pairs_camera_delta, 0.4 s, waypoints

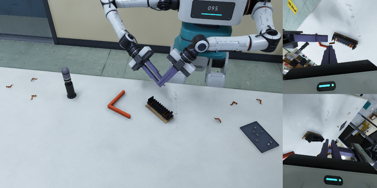R 88 -67 1264, 63 76 -15, 65 -62 -44, 13. L 90 -50 1219, -62 64 46, 72 70 0, 1. Base. Camera 961, 0 -71 -70

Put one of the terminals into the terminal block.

R: position x=+1 y=+2 z=-1 rotation rx=+0.0 ry=+0.0 rz=+0.1 grip=-1 | L: position x=-15 y=-5 z=-4 rotation rx=-3.1 ry=+0.6 rz=+3.6 grip=-1
